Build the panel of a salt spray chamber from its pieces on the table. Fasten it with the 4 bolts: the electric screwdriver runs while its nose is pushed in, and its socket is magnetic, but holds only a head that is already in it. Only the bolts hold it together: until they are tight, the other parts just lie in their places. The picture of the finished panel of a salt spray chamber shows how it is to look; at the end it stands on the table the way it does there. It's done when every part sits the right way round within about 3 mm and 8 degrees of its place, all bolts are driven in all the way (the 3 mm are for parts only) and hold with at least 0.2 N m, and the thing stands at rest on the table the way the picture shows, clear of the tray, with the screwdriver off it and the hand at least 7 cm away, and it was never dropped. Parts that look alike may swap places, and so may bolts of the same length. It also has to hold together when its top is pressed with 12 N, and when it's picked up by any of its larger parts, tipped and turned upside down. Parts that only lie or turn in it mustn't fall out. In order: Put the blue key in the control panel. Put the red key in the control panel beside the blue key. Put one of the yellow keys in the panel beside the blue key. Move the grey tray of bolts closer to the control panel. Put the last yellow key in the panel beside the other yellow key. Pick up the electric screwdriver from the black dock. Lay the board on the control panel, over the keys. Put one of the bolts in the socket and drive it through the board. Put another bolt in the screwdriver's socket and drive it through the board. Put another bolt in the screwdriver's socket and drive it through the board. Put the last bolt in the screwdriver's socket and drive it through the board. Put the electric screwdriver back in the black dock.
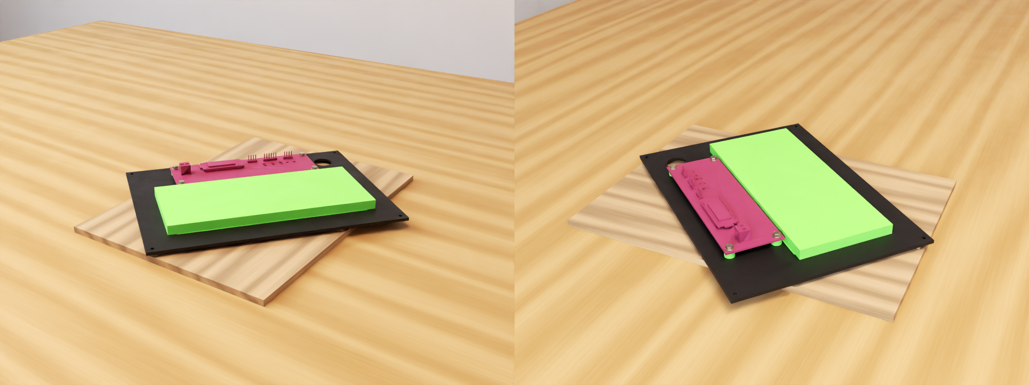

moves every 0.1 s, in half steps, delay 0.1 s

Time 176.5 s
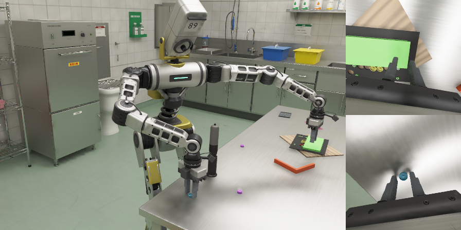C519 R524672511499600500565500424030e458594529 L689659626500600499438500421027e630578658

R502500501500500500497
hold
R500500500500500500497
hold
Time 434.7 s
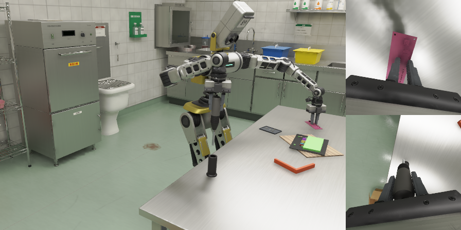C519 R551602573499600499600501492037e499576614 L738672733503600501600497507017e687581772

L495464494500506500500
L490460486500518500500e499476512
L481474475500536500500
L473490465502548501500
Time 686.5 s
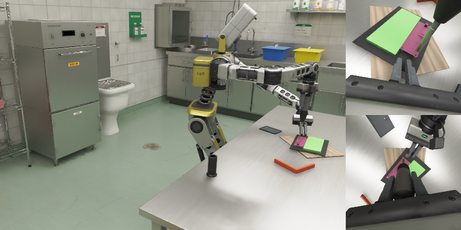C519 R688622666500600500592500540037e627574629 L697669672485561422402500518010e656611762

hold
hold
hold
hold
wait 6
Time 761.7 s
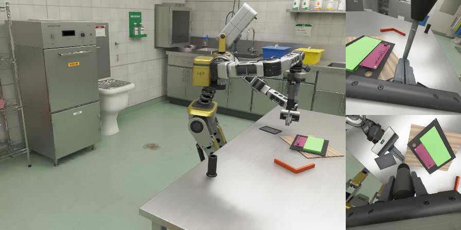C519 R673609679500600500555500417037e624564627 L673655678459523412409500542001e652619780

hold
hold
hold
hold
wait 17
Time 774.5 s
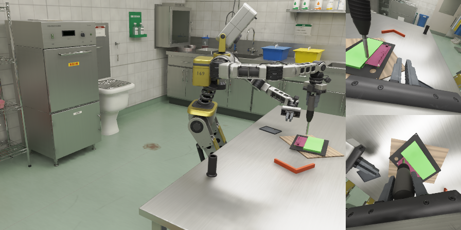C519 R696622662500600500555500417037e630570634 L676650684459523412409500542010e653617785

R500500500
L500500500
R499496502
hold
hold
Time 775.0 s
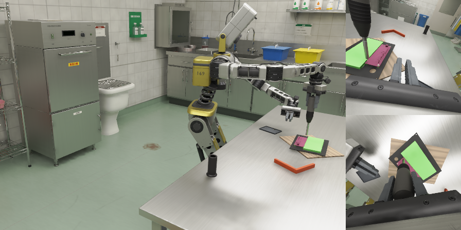C519 R696622662500600500555500417037e630571634 L676650684459523412409500542010e653617785

hold
hold
hold
hold
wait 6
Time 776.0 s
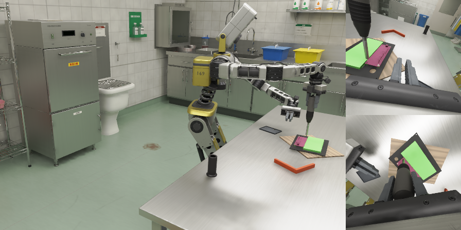C519 R696622662500600500555500417037e630570634 L676650684459523412409500542010e653617785

hold
hold
hold
hold
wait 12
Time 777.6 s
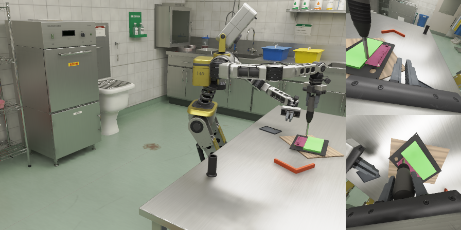C519 R696622662500600500555500417037e630570634 L676650684459523412409500542010e653617785

hold
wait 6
L498500503503500499500
L492502509509498501500
L483504518519496504500
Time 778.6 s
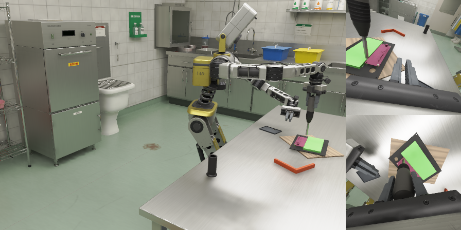C519 R696622662500600500555500417037e630570634 L676650684459524412409499542010e653617786

L473506532535492505500
L462508545547488505500
L453512558556484507500e525418566
L450512563560480507500
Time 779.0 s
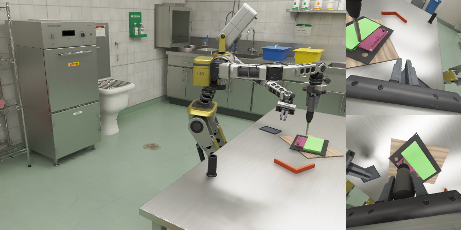C519 R696622662500600500555500417037e630570634 L669652692464547420407485533010e655610796

L448510562560476507500
L451512551560474504500
L463520530559472502500
L478530504559468499500
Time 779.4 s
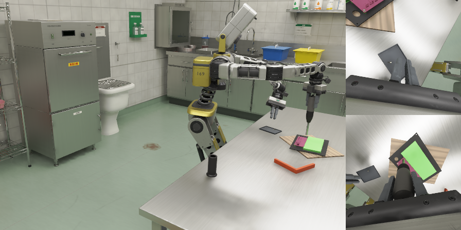C519 R696622662500600500555500417037e630571634 L658655704474578442404472505010e661589803

L492540476557466495500
L503544453554464491500
L507542444552460487500
L516534438543456483500
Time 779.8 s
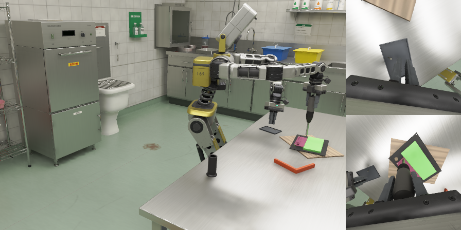C519 R696622662500600500555500417037e630571634 L657665696491597479407484466010e667577771

L536520430522452474500e476492375
Re502496501 L555506426502452465500
L564496427481454463500
L562492431464458464500
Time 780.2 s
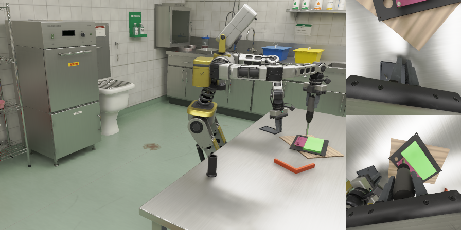C519 R696622662500600500555500417037e630571634 L666667683516598488421505438010e663576753

L557496435459464465500
L551498440460470470500
L530508460470480480500e495542494
L514518480483490489500
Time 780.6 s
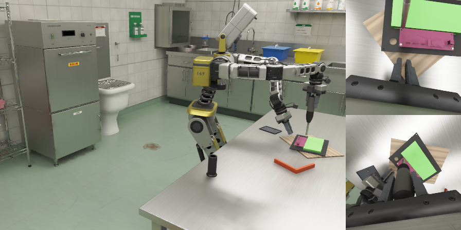C519 R696622662500600500555500417037e630570634 L678667670543585470441502420010e660578746

L506520495493496495500e498538506
L501518498
L501514503
L499508502
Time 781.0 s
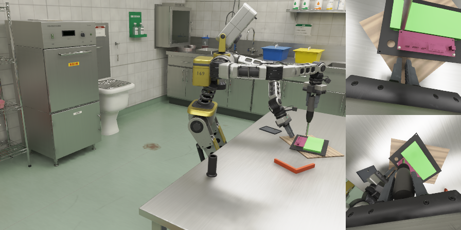C519 R696622662500600500555500417037e630570634 L679671668547582467443500418010e659586746

L499504502
hold
hold
hold
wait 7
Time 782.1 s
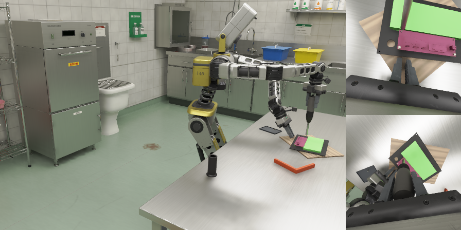C519 R696622662500600500555500417037e630570634 L679671668547582467443500418010e659586746

hold
hold
hold
hold
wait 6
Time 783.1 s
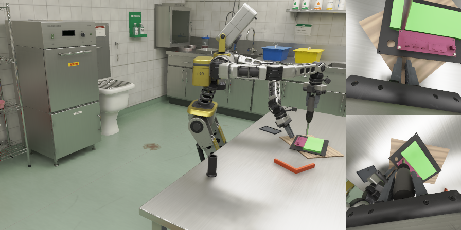C519 R696622662500600500555500417037e630570634 L679671668547582467443500418010e659586746

hold
hold
hold
hold
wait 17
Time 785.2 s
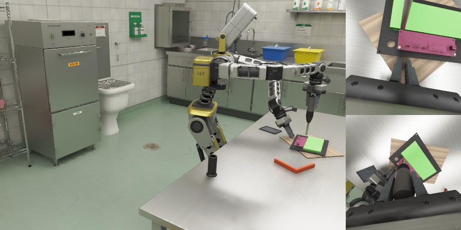C519 R696622662500600500555500417037e630570634 L679671668547582467443500418010e659586746

hold
hold
hold
hold
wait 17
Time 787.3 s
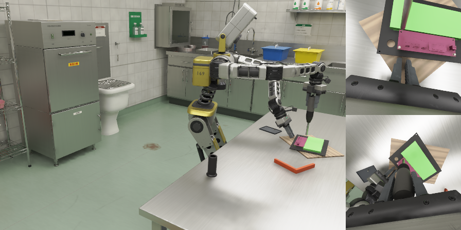C519 R696622662500600500555500417037e630570634 L679671668547582467443500418010e659586746

hold
hold
hold
hold
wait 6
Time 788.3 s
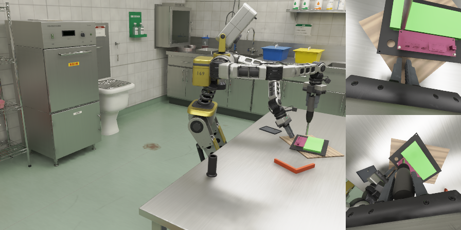C519 R696622662500600500555500417037e630570634 L679671668547582467443500418010e659586746

hold
hold
hold
hold
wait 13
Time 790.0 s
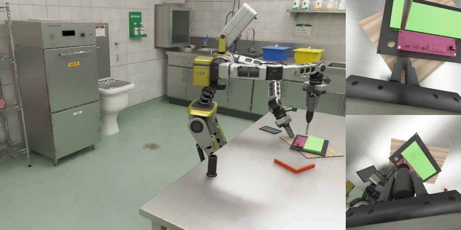C519 R696622662500600500555500417037e630570634 L679671668547582467443500418010e659586746

hold
hold
hold
hold
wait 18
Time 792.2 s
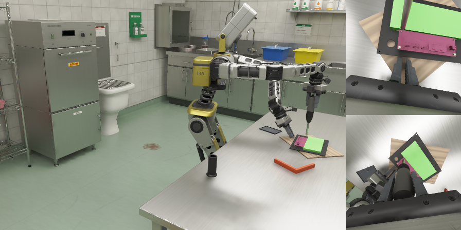C519 R696622662500600500555500417037e630570634 L679671668547582467443500418010e659586746

hold
hold
hold
hold
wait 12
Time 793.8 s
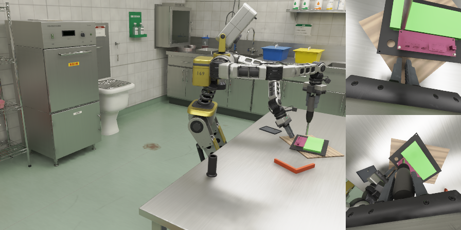C519 R696622662500600500555500417037e630570634 L679671668547582467443500418010e659586746

hold
hold
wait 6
R502500501
R502502501
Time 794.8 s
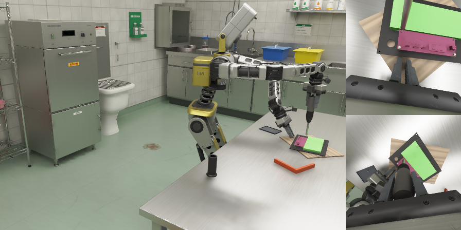C519 R696622662500600500555500417037e630570634 L679671668547582467443500418010e659586746

R504506501
R504506501
R503506499
R500506500
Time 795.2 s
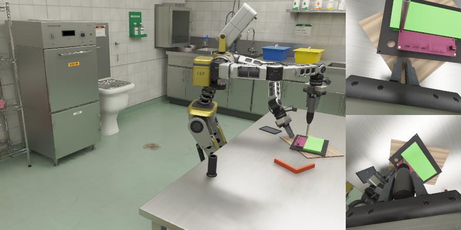C519 R697624662500600500555500417037e630571635 L679671668547582467443500418010e659586746

R500506500
R500504500
hold
hold
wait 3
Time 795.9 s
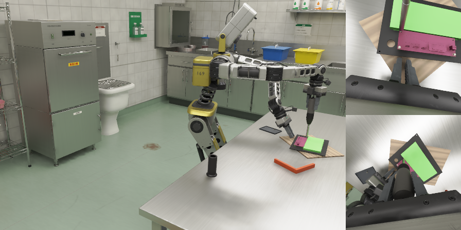C519 R697625662500600500555500417037e630572635 L679671668547582467443500418010e659586746

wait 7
R501496498
R499492497
hold
R499494502500500500500
R499498502
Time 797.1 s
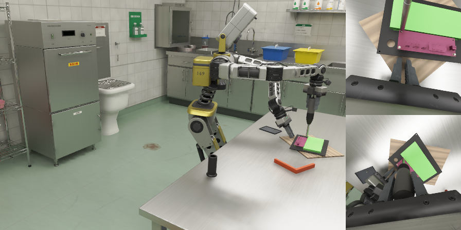C519 R697624662500600500555500417037e630571635 L679671668547582467443500418010e659586746

R500500500
R500502500
R500502500
hold
hold
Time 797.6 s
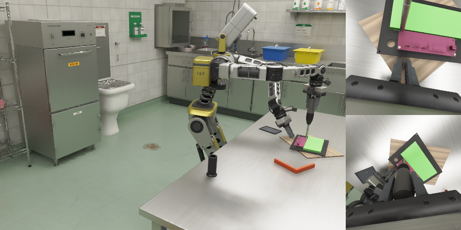C519 R697625662500600500555500417037e630572635 L679671668547582467443500418010e659586746

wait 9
R500496500
R500492500
hold
hold
R500498500
R500500500
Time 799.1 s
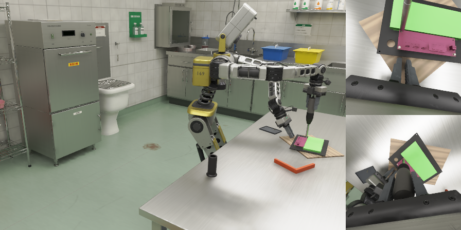C519 R697624662500600500555500417037e630571635 L679671668547582467443500418010e659586746

R500502500
R500502500
hold
hold
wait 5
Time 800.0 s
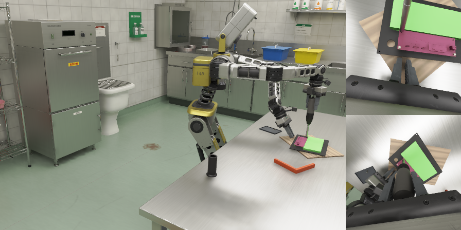C519 R697625662500600500555500417037e630572635 L679671668547582467443500418010e659586746

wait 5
R500496500
R502492501
hold
R502494501
R502500501
R502502501
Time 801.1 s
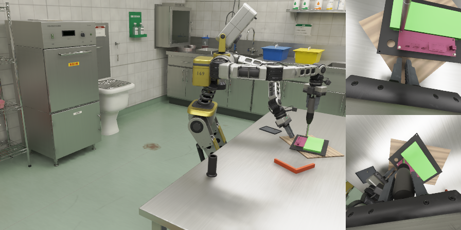C519 R697624662500600500555500417037e630571635 L679671668547582467443500418010e659586746

R500504500
R501502498
hold
hold
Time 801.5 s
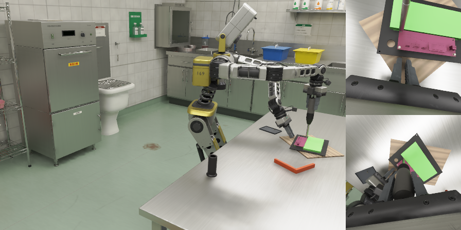C519 R697625662500600500555500417037e630572635 L679671668547582467443500418010e659586746

hold
hold
hold
hold
hold
R500498500
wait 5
R500498500
R500500500
hold
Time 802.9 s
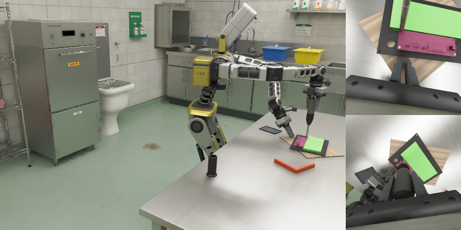C519 R697626662500600500555500417037e630572635 L679671668547582467443500418010e659586746

R500500500
R500500500
R500500500
hold
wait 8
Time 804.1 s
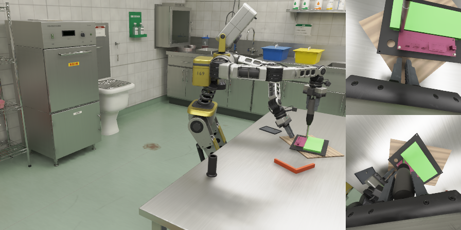C519 R697626662500600500555500417037e630572635 L679671668547582467443500418010e659586746

hold
R500502500
R500504500
R500508500
R500508500
R500508500
hold
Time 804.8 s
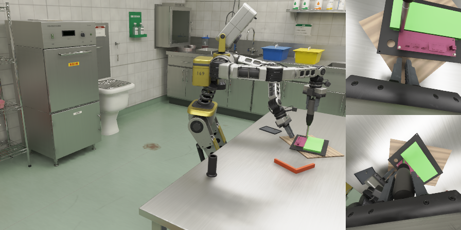C519 R697627662500600500555500417037e630572635 L679671668547582467443500418010e659586746

R500508500
hold
hold
hold
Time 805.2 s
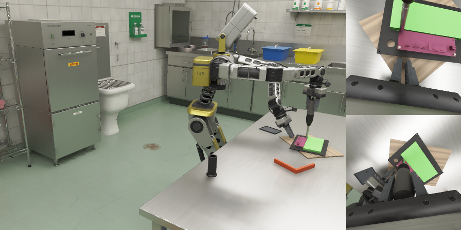C519 R697627662500600500555500417037e630573635 L679671668547582467443500418010e659586746

hold
hold
R500508500
hold
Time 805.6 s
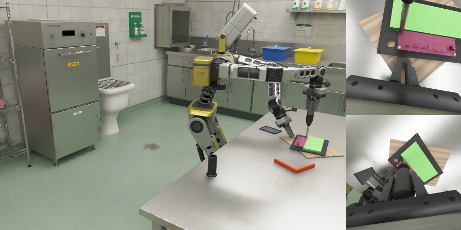C519 R697627662500600500555500417037e630573635 L679671668547582467443500418010e659586746

R500508500
hold
R501510498
hold
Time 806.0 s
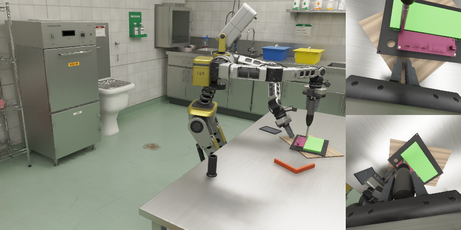C519 R697627662500600500555500417037e630573635 L679671668547582467443500418010e659586746

R500508500
hold
R500508500
hold
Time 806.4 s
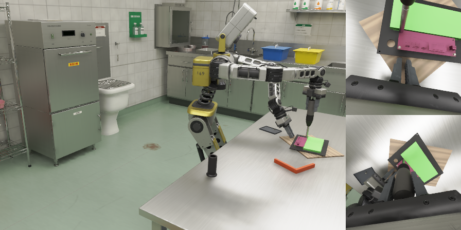C519 R697628662500600500555500417037e630573635 L679671668547582467443500418010e659586746

R500510500
hold
hold
hold
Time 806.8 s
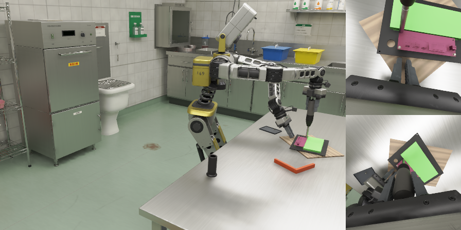C519 R697628662500600500555500417037e630573635 L679671668547582467443500418010e659586746

hold
R501510498
hold
hold
